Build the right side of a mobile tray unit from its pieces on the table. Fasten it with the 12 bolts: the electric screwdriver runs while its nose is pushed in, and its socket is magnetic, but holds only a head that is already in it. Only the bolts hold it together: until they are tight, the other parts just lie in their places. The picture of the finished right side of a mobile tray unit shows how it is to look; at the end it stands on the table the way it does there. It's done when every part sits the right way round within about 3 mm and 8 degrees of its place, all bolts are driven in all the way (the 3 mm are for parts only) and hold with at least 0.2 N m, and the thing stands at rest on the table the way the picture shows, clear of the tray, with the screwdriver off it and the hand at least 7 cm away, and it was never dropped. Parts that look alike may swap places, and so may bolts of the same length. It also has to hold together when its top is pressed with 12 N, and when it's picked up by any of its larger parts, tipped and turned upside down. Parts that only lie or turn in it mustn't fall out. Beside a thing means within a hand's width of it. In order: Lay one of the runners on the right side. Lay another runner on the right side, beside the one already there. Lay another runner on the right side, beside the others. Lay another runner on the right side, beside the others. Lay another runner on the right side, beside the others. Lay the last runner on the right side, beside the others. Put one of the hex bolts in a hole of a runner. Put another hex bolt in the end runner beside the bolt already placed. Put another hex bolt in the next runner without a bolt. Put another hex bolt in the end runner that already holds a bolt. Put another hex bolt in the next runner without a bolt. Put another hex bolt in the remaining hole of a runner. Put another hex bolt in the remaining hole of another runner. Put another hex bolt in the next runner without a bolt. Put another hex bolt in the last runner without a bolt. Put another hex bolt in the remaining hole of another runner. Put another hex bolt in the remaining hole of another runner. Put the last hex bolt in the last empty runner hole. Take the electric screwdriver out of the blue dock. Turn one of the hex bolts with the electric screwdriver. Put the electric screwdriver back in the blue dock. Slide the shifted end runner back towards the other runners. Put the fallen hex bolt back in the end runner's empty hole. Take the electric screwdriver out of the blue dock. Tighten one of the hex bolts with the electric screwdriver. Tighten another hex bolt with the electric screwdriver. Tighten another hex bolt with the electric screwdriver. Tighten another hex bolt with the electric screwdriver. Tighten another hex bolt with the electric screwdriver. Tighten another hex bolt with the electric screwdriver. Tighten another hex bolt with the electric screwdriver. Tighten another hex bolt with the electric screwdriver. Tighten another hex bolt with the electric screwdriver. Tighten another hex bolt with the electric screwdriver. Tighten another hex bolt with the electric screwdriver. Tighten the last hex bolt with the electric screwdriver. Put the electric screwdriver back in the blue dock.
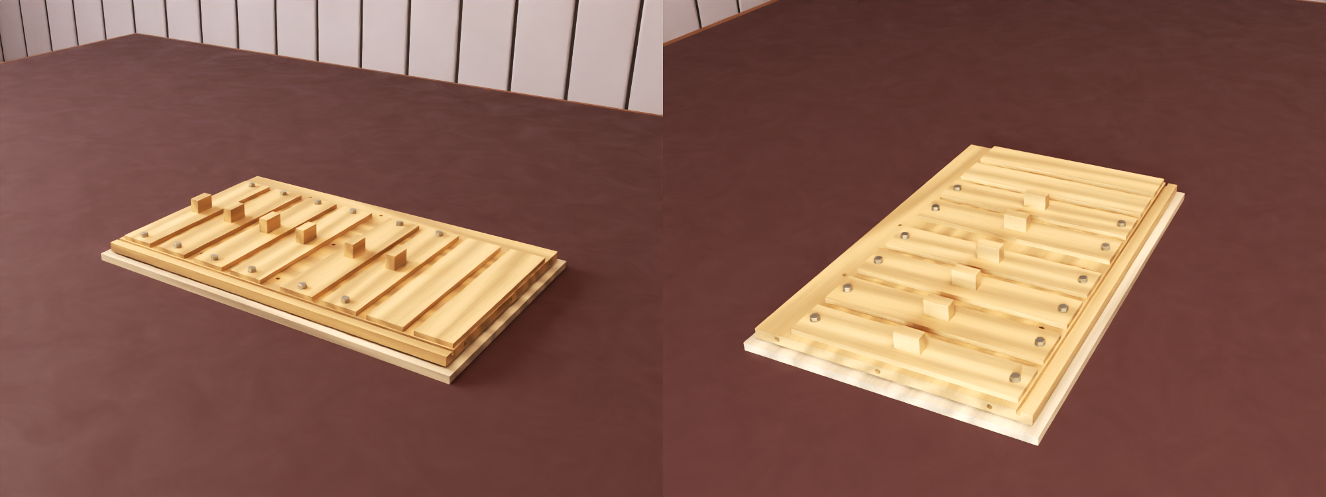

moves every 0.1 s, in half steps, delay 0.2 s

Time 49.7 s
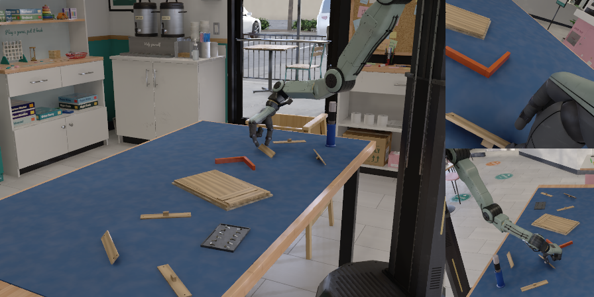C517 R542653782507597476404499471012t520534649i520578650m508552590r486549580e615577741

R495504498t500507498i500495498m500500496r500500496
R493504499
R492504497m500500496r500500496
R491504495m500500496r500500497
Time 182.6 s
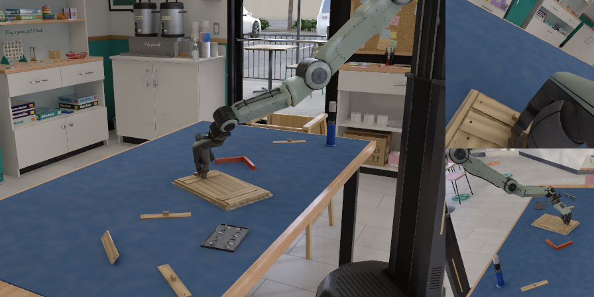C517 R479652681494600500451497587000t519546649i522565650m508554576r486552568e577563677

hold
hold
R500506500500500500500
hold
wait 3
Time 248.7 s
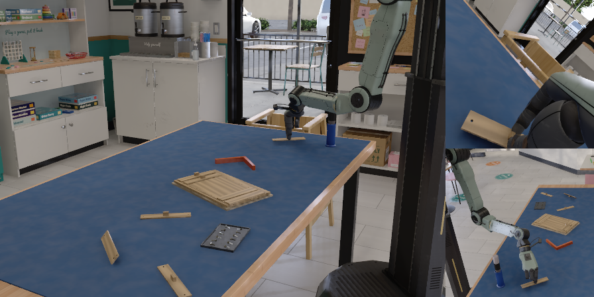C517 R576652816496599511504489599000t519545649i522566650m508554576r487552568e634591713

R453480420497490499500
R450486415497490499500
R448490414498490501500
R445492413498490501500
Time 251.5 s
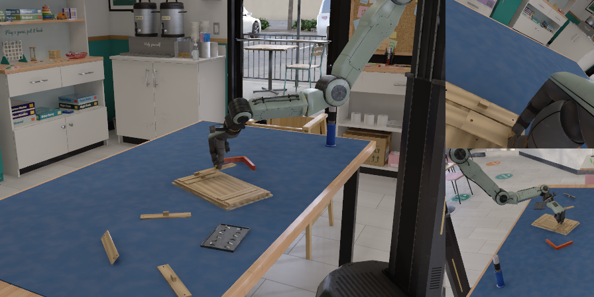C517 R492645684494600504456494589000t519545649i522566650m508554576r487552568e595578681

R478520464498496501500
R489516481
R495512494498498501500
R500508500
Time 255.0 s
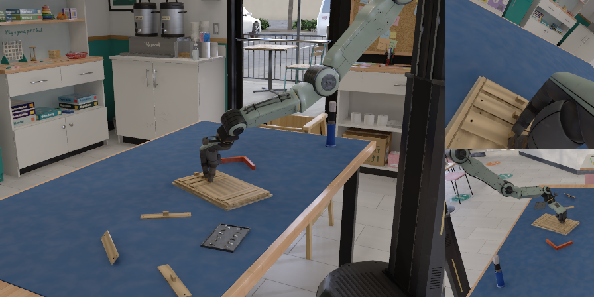C517 R485653673493600501452495588000t519545649i522566650m508554576r487552568e583568673

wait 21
Rt501510497i501491497
Rt500501500i500499500
Rt500499500i500501500
hold
Rt500499500i500501500
Ri500501500
Rt500496500i499504500
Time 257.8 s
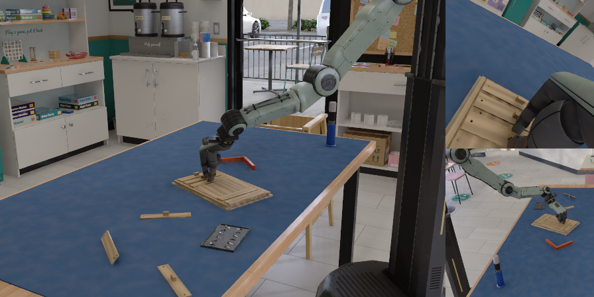C517 R485653673493600501452495588000t519543649i522568650m508554576r487552568e583568673

Rt500496499i499505499
Rt500496499i499503499
Ri500499500
Ri500499500m500500502r500498504
R500498500t501500501i500500501m500500505r500499506
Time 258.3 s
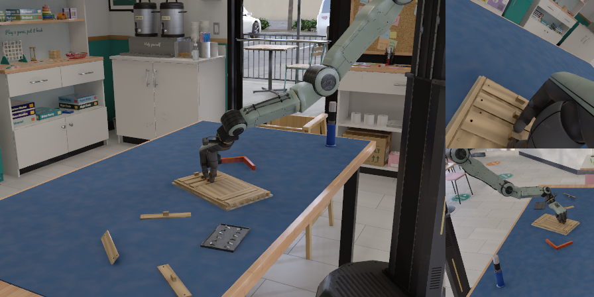C517 R485653673493600501452495588005t518539648i521572649m508554576r487552568e583568673

R500492500t501501501m500499505r500499506
R500486500t501501500m500499509r500499506
R500480500m499500505r500498505
R500476500m499502504r500498504
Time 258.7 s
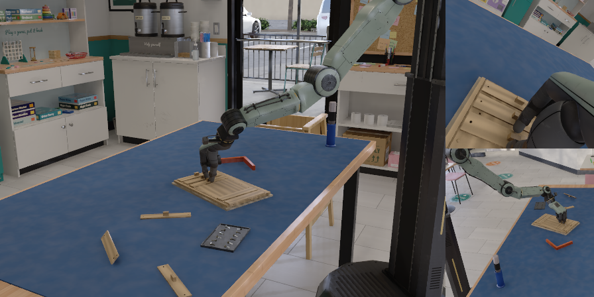C517 R485652673493600501453495588004t519539649i521572650m508553581r487551574e584568673

R500480500m500500503r500499503
R500490500m500500502
Ri500501500m500500502
Rm500499502
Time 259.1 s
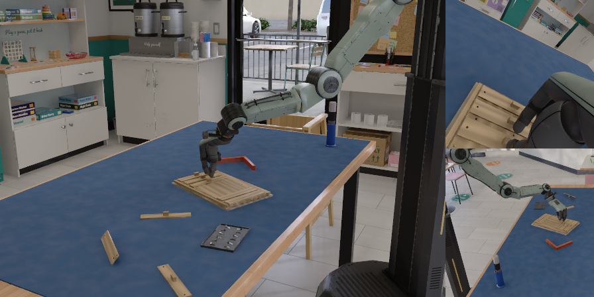C517 R485647673493600501452495588004t519540648i521572650m508553587r487548579e586570674

hold
hold
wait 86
R500492500
R499480498
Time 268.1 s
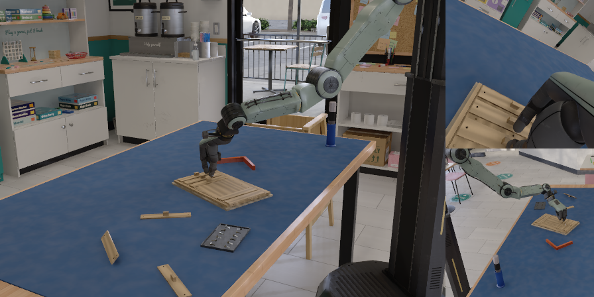C517 R485647673493600501452495588004t519540648i521573650m508552590r487548580e586570674

R499470498
R502464499
R500464500
R498470501
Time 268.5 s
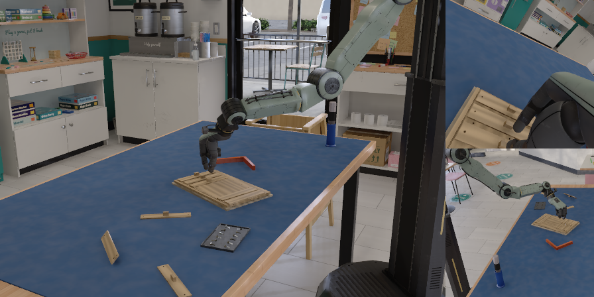C517 R485642673493600501452495588004t519540648i521573650m508552590r487548580e587571674

R498482501
hold
hold
hold
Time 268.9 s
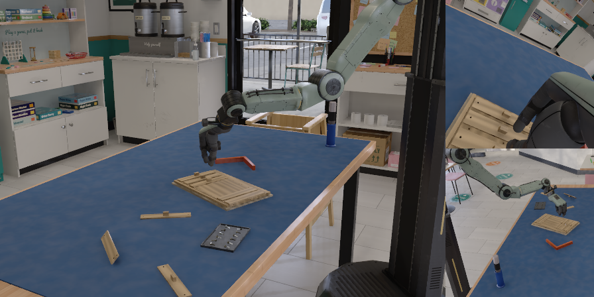C517 R485637673493600501452496588004t519540648i521573650m508552590r487548580e588572675

hold
B499500501
R501500493500498500500 B497500507
R505500478500496500500 B492500518
R511498459500494500500 B487500529
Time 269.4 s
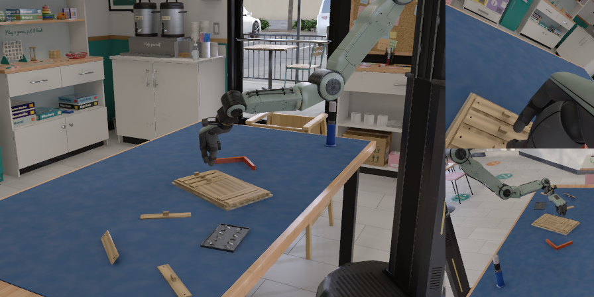C517 R485637672493600501452496588004t519540648i521573650m508552590r487548580e588572675

R517496448500492500500 B482499538
R518498445500492500500 B478499547
R517500452500492500500 B475499553
R515498462500492500500 B473499557
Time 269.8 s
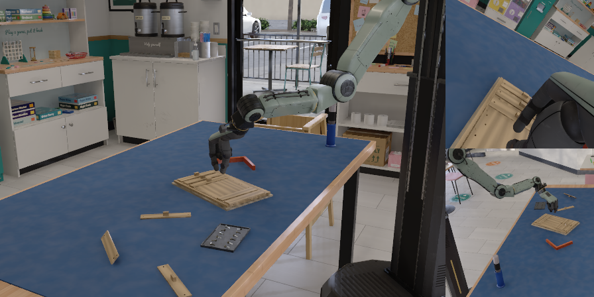C517 R498637647493600500439496579004t519540648i521573650m508552590r487548580e597572667

R513498472 B472498560
R512500479498496501500 B471498562
R507500488 B472498559
R499500503500500500500 B473499555
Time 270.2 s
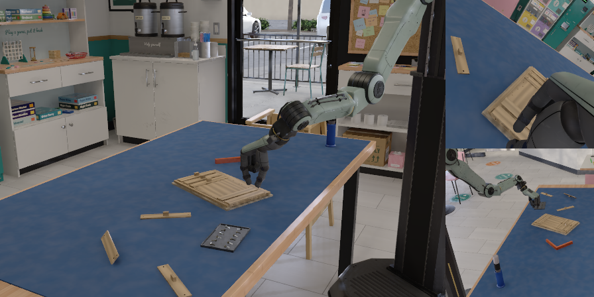C517 R526637613493600499423496564004t520540648i521573650m508552590r487548580e617571655

R490500511500502500500 B476499550
R485502520499504498500 B479499545
R480500523499504498500 B483499537
R472500529500506500500 B487499527
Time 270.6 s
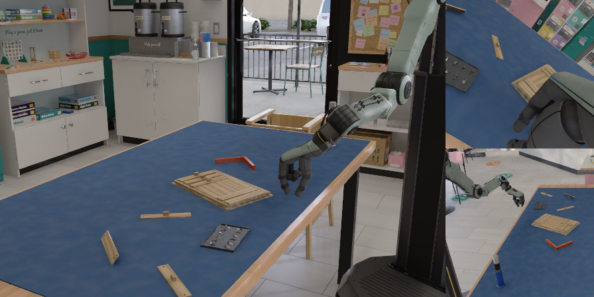C517 R553637595493600497414496550004t520540648i521573650m508552590r487548580e637571650

R466500536500508500500 B492500516
R460502541500508500500 B498500506
R463502538500508500500 B504500506
B510500513
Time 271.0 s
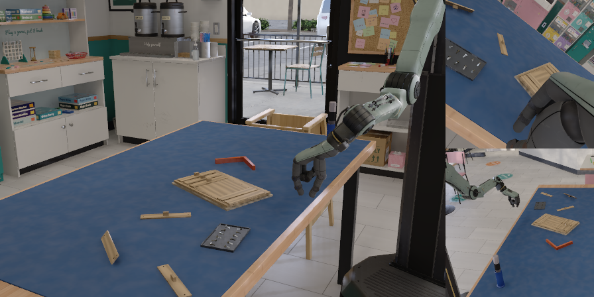C517 R559637595494600497413496548004t519540648i521573650m508552590r487548580e644572651

R506502490500498500500 B516500523
R525502473500494500500 B522500531
R530502466501494502500 B528501540
R531502467503494501500 B533501547
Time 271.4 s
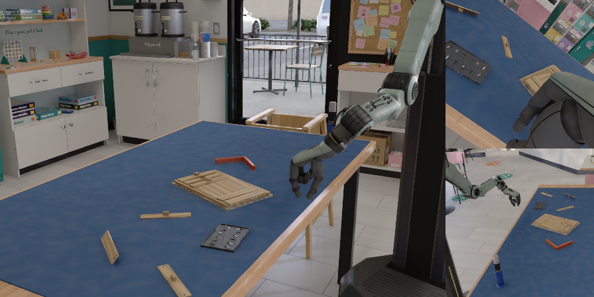C517 R559637587494600496411496545004t519540648i521573650m508552590r487548580e642572648

R530502470502494499500 B537501552
R526500476500494500500 B540502557
R526500481500494500500 B543502562
R524500486500496500500 B545503563
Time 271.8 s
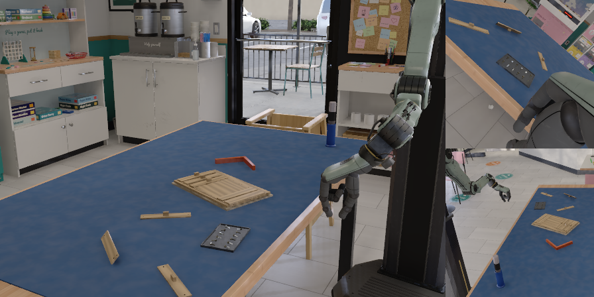C517 R576637551494600496404496527004t520540648i521573650m508552590r487548580e645571629

R515500490500498500500 B546503565
R509500496500498500500 B546503563
R502500499 B545503561
R497500504 B543502560
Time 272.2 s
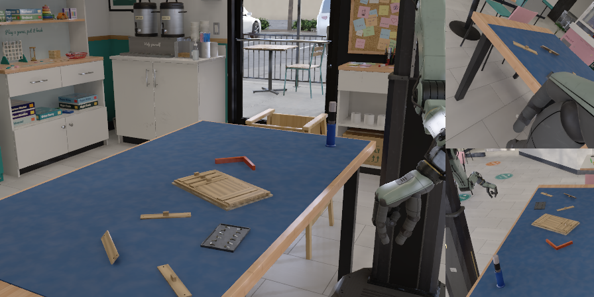C517 R602637513495600495400495505004t520540648i521573650m508552590r487548580e652571605

R491498504500502500500 B540502555
R485498505 B536502551
R480498505499504498500 B532502545
R473498508499506498500 B527501537
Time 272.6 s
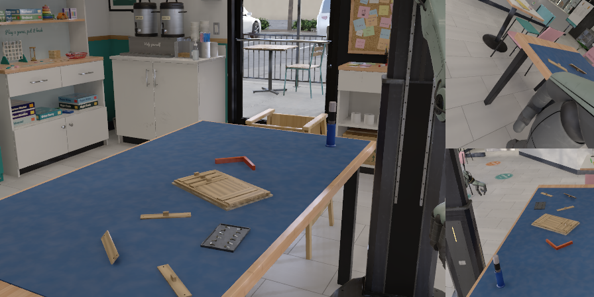C517 R626637486496600494401496487004t520540648i521573650m508552590r487548580e660572585

R464498508500506500500 B521501529
R460498508500506500500 B515501521
R458498509498506501500 B509501512
R453498509498508501500 B504501503
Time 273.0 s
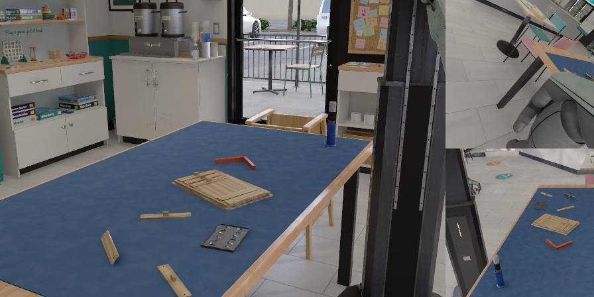C517 R637637473497600495402496480004t520540648i521573650m508552590r487548580e664572572

R452498510500508500500 B503500496
R457498507500506500500 B505500490
R461500506500506500500 B508500484
R465502506500506500500 B512500478
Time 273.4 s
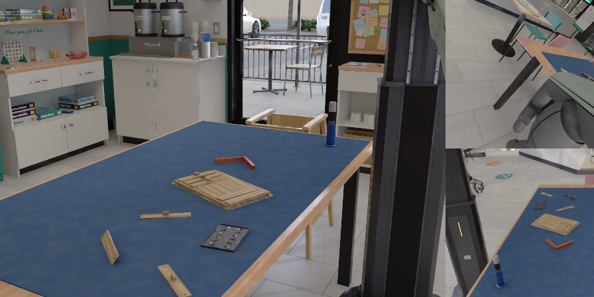C517 R627637472497600494401496485004t520540648i521573650m508552590r487548580e661572569

R466502507500506500500 B516500472
R466502507500506500500 B519500466
R467500509500506500500 B521500460
R468500511500504500500 B524499455
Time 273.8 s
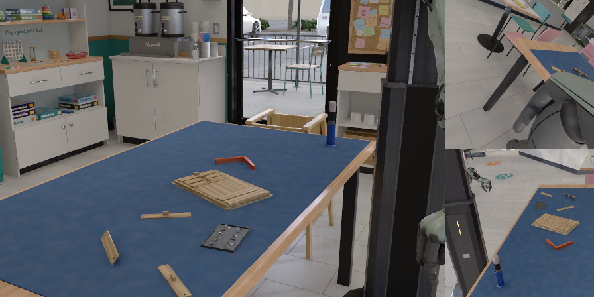C517 R606637472496600494400496497004t520540648i521573650m508552590r487548580e652572565

R470500512500504500500 B527499450
R474502510500504500500 B529499447
R480502509500504500500 B531499443
R481500511500504500500 B533498439
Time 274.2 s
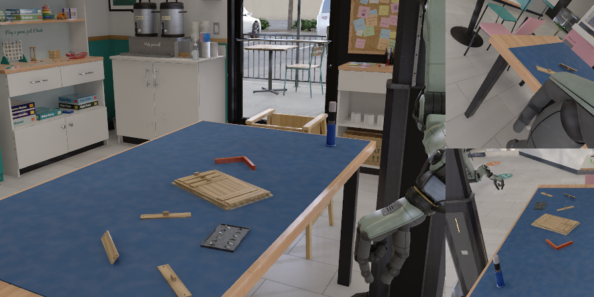C517 R572637475495600495401496515004t520540648i521573650m508552590r487548580e636572558

R481500511500504500500 B535498436
R483500510 B536498435
R488500508500502500500 B537498433
R491500509 B538497430
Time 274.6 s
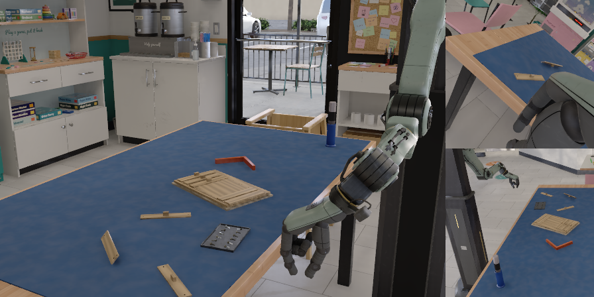C517 R534637483495600496406496535004t520540648i521573650m508552590r487548580e614572552

R493500508500502500500 B538497430
R495500507 B538497432
R500500500 B538497433
B538497433
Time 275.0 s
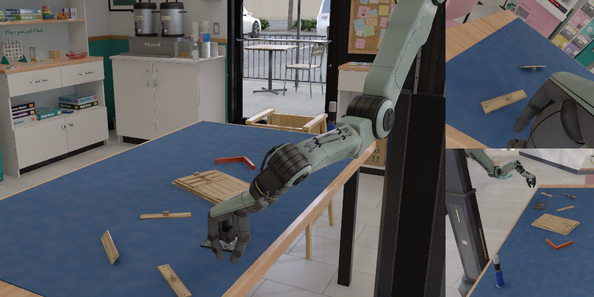C517 R496637500494600498417496555004t520540648i521573650m508552590r487548580e589572549

R503500496 B537497435
R504498494500498500500 B536497437
R505498491 B534498441
R507500488501498502500 B533498445
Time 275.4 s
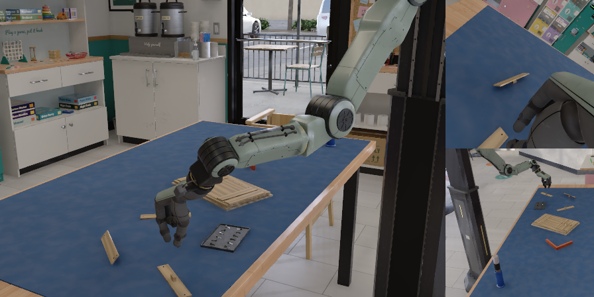C517 R464637522494600499430496572004t520540648i521573650m508552590r487548580e565572551

R508500485501496502500 B531498446
R505500487 B528498449
R504498485500498500500 B526498455
R508498480500496500500 B524498460
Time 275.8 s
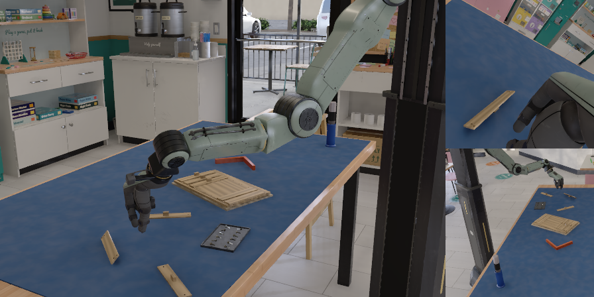C517 R441637543493600501442496581004t520540648i521573650m508552590r487548580e546572555

R508498474500496500500 B521499465
R507500472500496500500 B517499470
R507498472500496500500 B514499474
R507498477500496500500 B511499479
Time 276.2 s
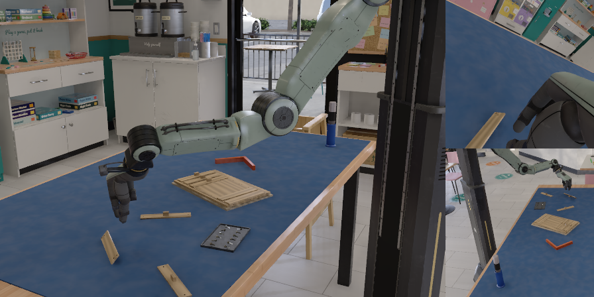C517 R428637556493600501450496586004t520540648i521573650m508552590r487548580e532572560

R506498475498496501500 B508499485
R506498471498494501500 B505499491
R507500468500494500500
R508500470500496500500
